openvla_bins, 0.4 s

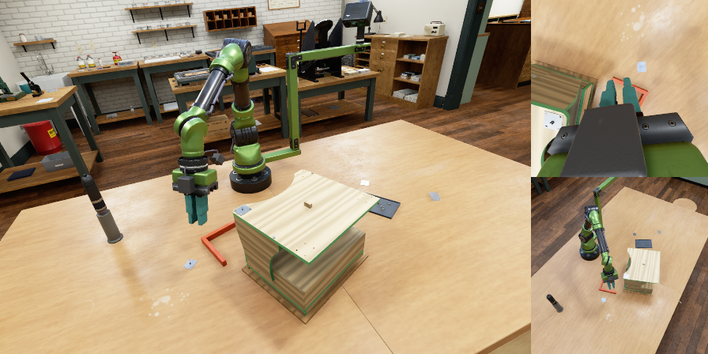R -165 101 680, 0 96 28, -94 -9 32, 15. Camera 1350, -9 -86 -50

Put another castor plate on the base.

94 176 163 129 131 129 41
